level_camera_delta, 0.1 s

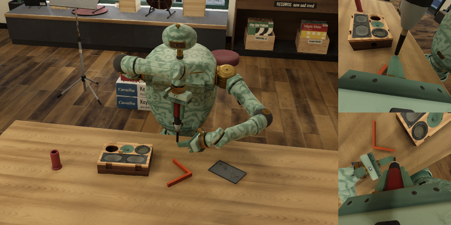R 46 840 1429, 0 100 -1, -85 0 53, 31. L 61 990 1419, -77 47 44, 50 0 87, 0. Base. Camera 1089, 0 50 87, 100 -1 0

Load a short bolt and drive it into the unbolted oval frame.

R496500502500500500490 L500500500500500500500 B500500500
